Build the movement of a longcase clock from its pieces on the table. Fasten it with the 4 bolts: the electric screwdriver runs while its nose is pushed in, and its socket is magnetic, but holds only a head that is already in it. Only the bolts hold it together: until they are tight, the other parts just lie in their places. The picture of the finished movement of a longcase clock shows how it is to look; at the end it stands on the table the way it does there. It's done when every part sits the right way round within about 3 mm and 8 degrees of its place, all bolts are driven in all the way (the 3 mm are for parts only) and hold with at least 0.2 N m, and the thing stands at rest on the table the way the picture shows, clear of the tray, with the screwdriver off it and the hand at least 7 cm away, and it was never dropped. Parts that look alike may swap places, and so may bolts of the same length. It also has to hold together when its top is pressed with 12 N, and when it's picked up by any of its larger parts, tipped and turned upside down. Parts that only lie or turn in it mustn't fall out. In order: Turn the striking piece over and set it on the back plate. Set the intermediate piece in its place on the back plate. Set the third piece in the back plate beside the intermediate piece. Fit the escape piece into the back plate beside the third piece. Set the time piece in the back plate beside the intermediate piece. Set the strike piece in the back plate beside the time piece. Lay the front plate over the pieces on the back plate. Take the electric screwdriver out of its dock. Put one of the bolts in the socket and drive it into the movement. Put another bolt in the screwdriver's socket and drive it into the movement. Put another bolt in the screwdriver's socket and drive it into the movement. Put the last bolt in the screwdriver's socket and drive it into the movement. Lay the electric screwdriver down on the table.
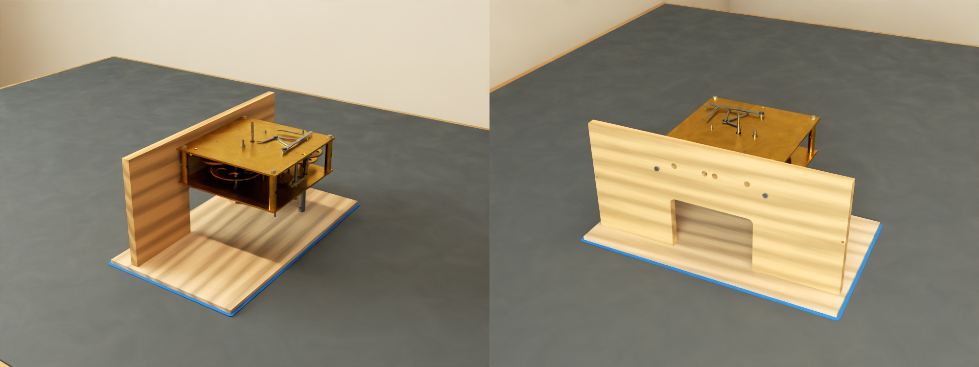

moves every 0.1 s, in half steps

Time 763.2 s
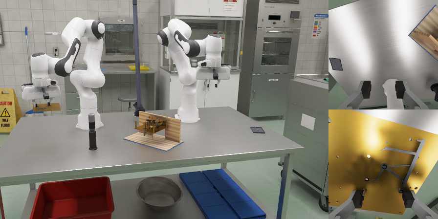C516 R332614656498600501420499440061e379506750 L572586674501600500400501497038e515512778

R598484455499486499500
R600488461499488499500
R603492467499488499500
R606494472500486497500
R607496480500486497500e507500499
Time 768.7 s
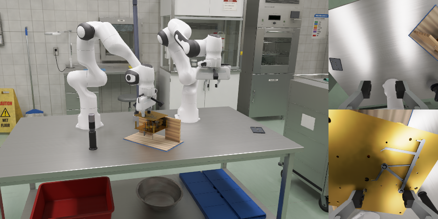C516 R477628669499600500463500407061e393509717 L572586674501600500400501497038e515512778

hold
R500498500
hold
hold
hold
hold
hold
hold
hold
hold
hold
hold
hold
hold
hold
hold
R501498501
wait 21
R501500501
hold
R500502500
hold
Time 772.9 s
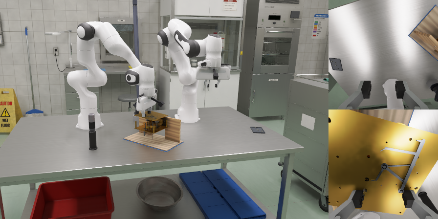C516 R477628669499600500463499407061e393509717 L572586674501600500400501497038e515512778

hold
R500500500
hold
R500502500
hold
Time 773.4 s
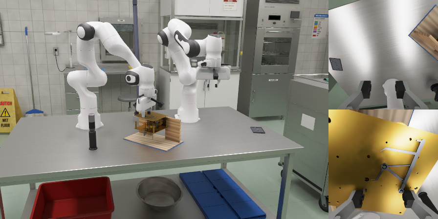C516 R477629669499600500463499407061e393510716 L572586674501600500400501497038e515512778

hold
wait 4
R501500501
hold
R500502500
hold
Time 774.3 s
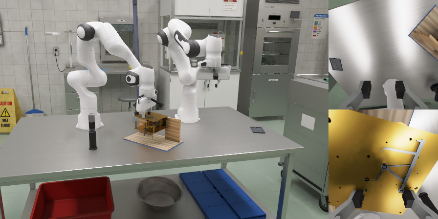C516 R477630669499600500462500407061e393510716 L572586674501600500400501497038e515512778

hold
R501500501
hold
hold
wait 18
R500500500
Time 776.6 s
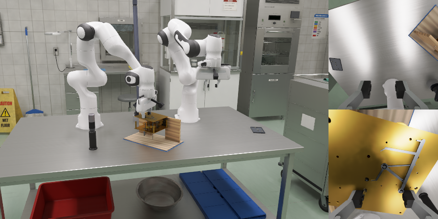C516 R477630669499600500462499407061e393510715 L572586674501600500400501497038e515512778

R500502500
hold
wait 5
R500498500
R500500500
hold
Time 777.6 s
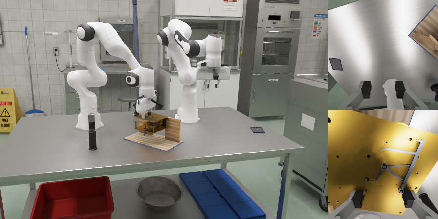C516 R477631669499600500463500407061e394510714 L572586674501600500400501497038e515512778

R500502500
hold
hold
hold
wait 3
Re507500510
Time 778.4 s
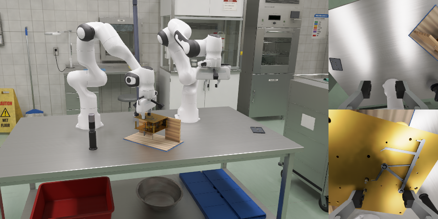C516 R477631669499600500463500407061e394510714 L572586674501600500400501497038e515512778

hold
hold
hold
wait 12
R500500500
R500502500
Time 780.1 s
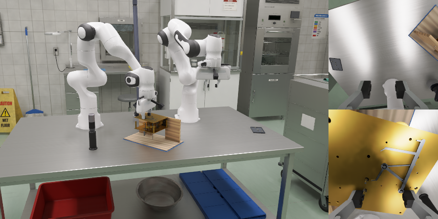C516 R477631669499600500463500407061e394510715 L572586674501600500400501497038e515512778

R500504500
R500504500
hold
R500500500
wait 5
R500500500
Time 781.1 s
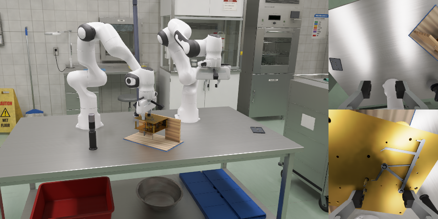C516 R477632669499600500463500407061e395511714 L572586674501600500400501497038e515512778

hold
R500502500
hold
hold
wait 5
R500500500
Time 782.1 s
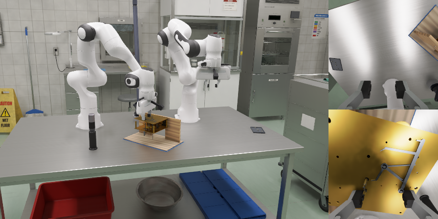C516 R477633669499600500463500407061e395511714 L572586674501600500400501497038e515512778

hold
R500500500
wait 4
Re505500506
hold
hold
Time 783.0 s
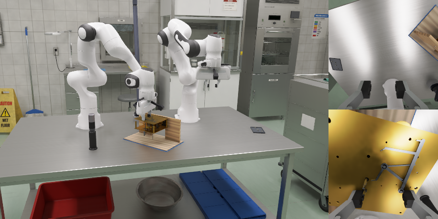C516 R477633669499600500463500407061e396511714 L572586674501600500400501497038e515512778

hold
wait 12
R500500500
hold
R500502500
hold
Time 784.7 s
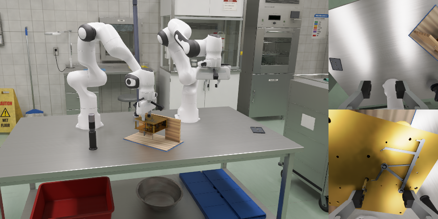C516 R477634669499600500463500407061e396511714 L572586674501600500400501497038e515512778

hold
R500500500
hold
hold
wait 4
R501500501
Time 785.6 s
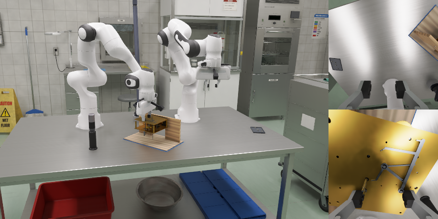C516 R477634669499600500463499407061e396511713 L572586674501600500400501497038e515512778

R501502501
hold
hold
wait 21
R501502501
hold
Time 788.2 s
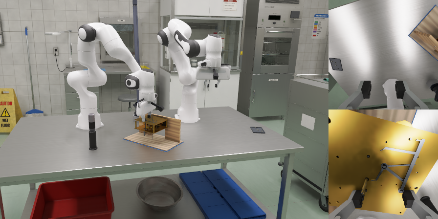C516 R477635669499600500463500407061e396511713 L572586674501600500400501497038e515512778

R501502501
hold
R501502501
hold
R501502501
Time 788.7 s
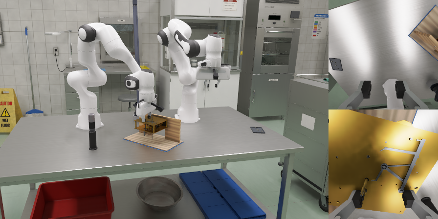C516 R477636669500600500462500407061e396511712 L572586674501600500400501497038e515512778

R501502501
hold
hold
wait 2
Re505500506
hold
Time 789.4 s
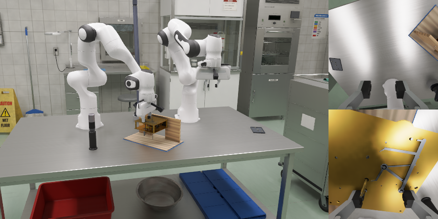C516 R477636669499600500462500407061e397512712 L572586674501600500400501497038e515512778

hold
hold
hold
hold
hold
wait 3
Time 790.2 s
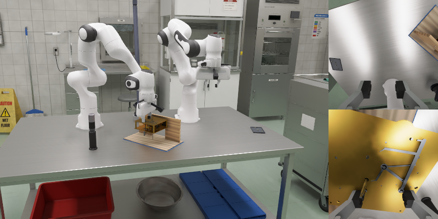C516 R477636669499600500462500407061e397512713 L572586674501600500400501497038e515512778

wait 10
R500498503
hold
hold
hold
R500500500
hold
R500498500
hold
hold
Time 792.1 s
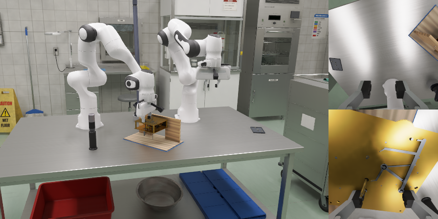C516 R477636669499600500462500407061e397512713 L572586674501600500400501497038e515512778

hold
R501498501
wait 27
R501502501
hold
R501504501
hold
hold
hold
hold
hold
hold
hold
hold
hold
hold
hold
hold
hold
hold
hold
hold
hold
hold
hold
hold
R501504501500498500506
R500502500
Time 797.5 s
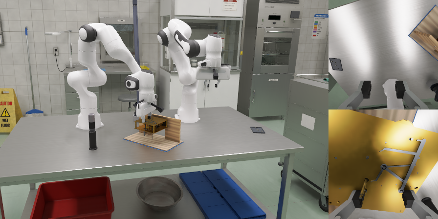C516 R477636669500600500462500407061e397512712 L572586674501600500400501497038e515512778

R500500500
hold
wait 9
R500502500500498500514
hold
R500502500500498500508
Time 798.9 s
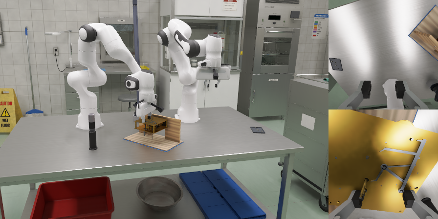C516 R477636669500600500463500407069e397512712 L572586674501600500400501497038e515512778

hold
R500502500500500500497
hold
hold
R500500500500500500497
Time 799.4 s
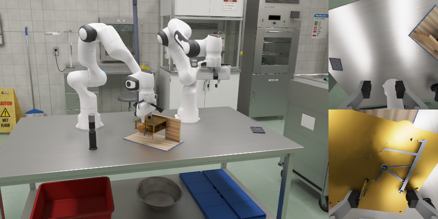C516 R477637669500600500463500407071e397512712 L572586674501600500400501497038e515512778

hold
hold
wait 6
R500496500
R500486500
R500472500
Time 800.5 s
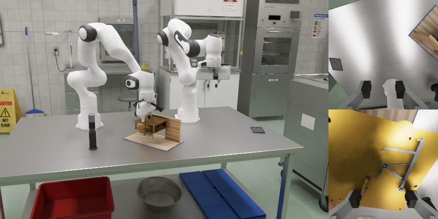C516 R477636669500600500463500407069e397511713 L572586674501600500400501497038e515512778

R500458500
R500454500500502503500
R500458500
R500472500
R500486500500500500500
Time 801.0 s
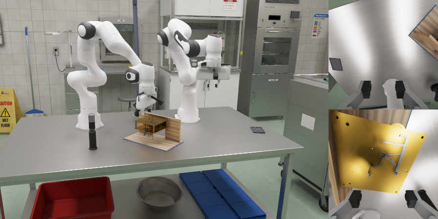C516 R477625669499600500462500407069e393509720 L572586674501600500400501497038e515512778

hold
hold
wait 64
R500500500500500500477 L500500500500500500472
R489498497500498500500 L510506505500498500500
R475494491500496500500 L521514511500494500500
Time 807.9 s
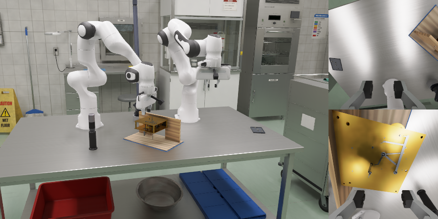C516 R476625668499600500463499407050e393508721 L572586675501600500400501497025e515512778

R451488480500492500500 L542528521500488500500e499502490
R432482474500488500500 L558540530500484500500
R416478466500486500500 L571550538500482500500
R408476463501484501500 L578554542499480499500
R405476460501482501500 L581556542499480499500e525492477
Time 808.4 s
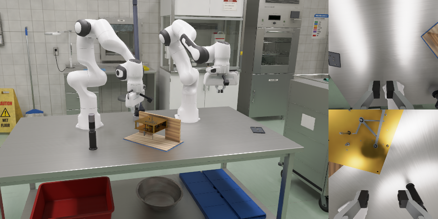C516 R461621662499600500472500404046e386506731 L585595681500600500401500485010e518511774

R405476460499482501500e465494536 L582558544500480500500
R404476461499484501500 L583556542500480500500
R404476461500484500500 L582556544500480497500
R404476461501484501500 L582556544500478497500
R404478461500484503500 L582556544499478499500
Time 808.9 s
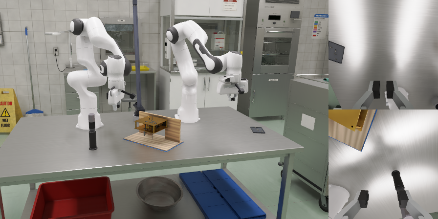C516 R433614652499600500489500401046e378505739 L609611694501600500406501465010e531508768

R405476460499484501500 L585556544499480499500
R405476460499484501500 L583556542499480499500
R409478462501484501500 L582556541500480500500
R419480466501486501500 L584556540500478500500
R437484474500490503500 L585556541500478497500
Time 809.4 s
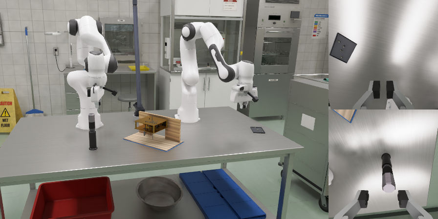C516 R410609642499600500505500400046e373505743 L630626705500600500414500448010e557507767

R460488483499494501500 L583556542500480497500
R481494491 L583556542499480499500e613526536
R493498496 L583556542499480499500
L583556542499478499500
L582556541499480499500
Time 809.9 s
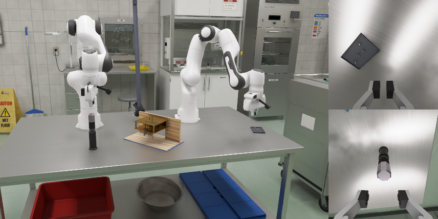C516 R404607640499600500507500400046e373505743 L651640715500600500425500433010e585514775

L578554539500480500500
R500500500 L570548536500482500500
L553536527500486497500
L536524518500492497500
L520512506500496497500
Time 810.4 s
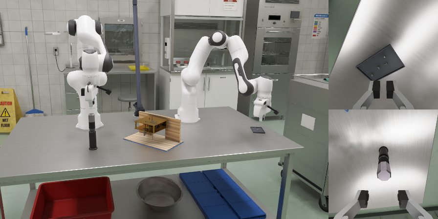C516 R404607640499600500507500400046e373505743 L667651724500600500435500424010e599523777

hold
hold
hold
hold
L500500500
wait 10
R500508500500498500500
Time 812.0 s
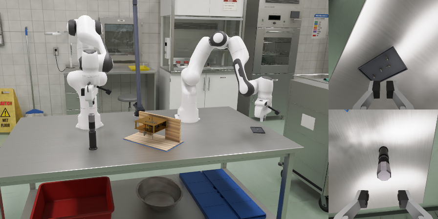C516 R404607640499600500507500400046e373505743 L668652724501600500436501423010e599523777

R499522499
R497542500500496500500
R494560500500494500500
R494566500500492500500
R496556498500494500500
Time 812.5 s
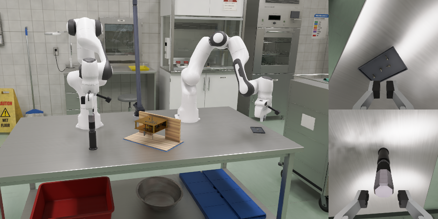C516 R403618639499600500512500401046e374505736 L668652724501600500436501423010e599523777

R499542499
R500532500
R500528500
R500526500
R499520501
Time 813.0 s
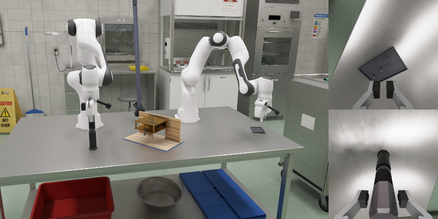C516 R403628639499600500513500401046e376505729 L668652724501600500436501423010e599523777

hold
hold
R501498499500498500500
hold
R500500500
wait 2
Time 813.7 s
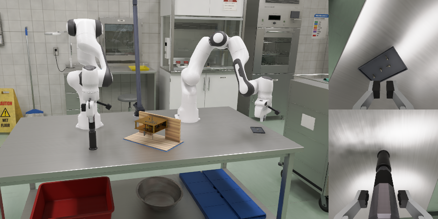C516 R403629639499600500514500401046e377505728 L668652724501600500436501423010e599523777

hold
hold
R500500500500500500460
R500500500500500500460
R500500500500500500460
R500500500500500500467
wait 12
R500496500
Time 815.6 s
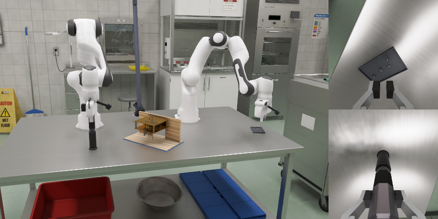C516 R403629639499600500514500401032e377505728 L668652724501600500436501423010e599523777

R500484500
R500468500
R501452499
R500444500
R500440500
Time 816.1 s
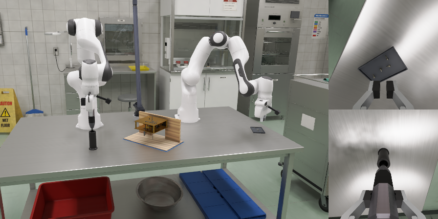C516 R403619639499600500514500401032e375505734 L668652724501600500436501423010e599523777

R500440500
R501444499
R501444499
R499444499
R499444499
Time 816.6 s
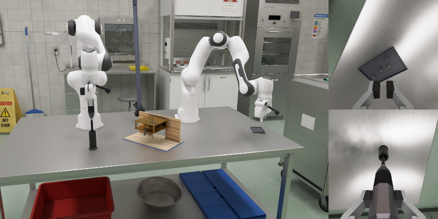C516 R403605639499600500514500401032e372505744 L668652724501600500436501423010e599523777

R501454499
R501468499
R500482500
hold
R500498500
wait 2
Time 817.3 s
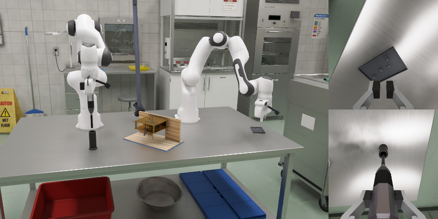C516 R403599639499600500513500401032e371506747 L668652724501600500436501423010e599523777

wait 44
L500500500500500500503
L500504506500496500503
L497510514500488500503e504502507
L492520527500476500497
L487530539500464500500
L487534548500460500500
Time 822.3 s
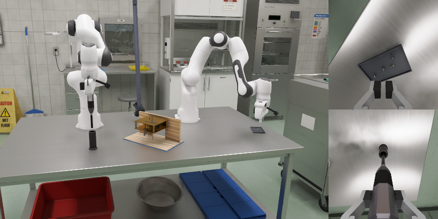C516 R403599639499600500513500401032e371506747 L666655729501600500449501414007e600523778

L489534546500462500500
L490526534500470500500
L492520524500478500500
L497510514500488500500
hold
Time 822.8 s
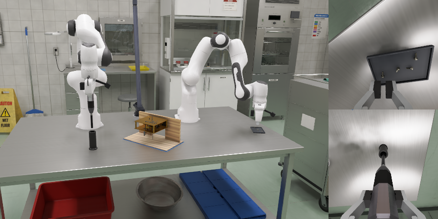C516 R403599639499600500514500401032e371506747 L664661737501600500472500404007e601524778

hold
L500500500
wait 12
L500502500
L500512500500502500500
L499522501
L499528501500502500500
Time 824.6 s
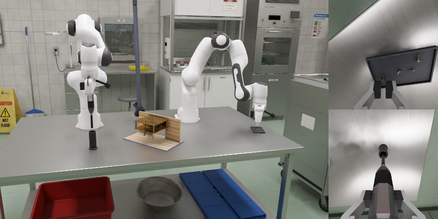C516 R403599639499600500514500401032e371506747 L664664738500600500471501404007e603526778

L501526501500502500500
L501522499
L501514499
L499508499
hold
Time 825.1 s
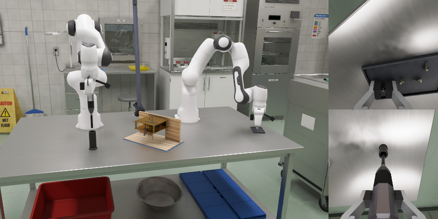C516 R403599639499600500513500401032e371506747 L664669737500600500470501405007e606529777

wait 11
L500502500
hold
L500502500
hold
hold
hold
hold
hold
hold
hold
hold
hold
L500500500500500500497
hold
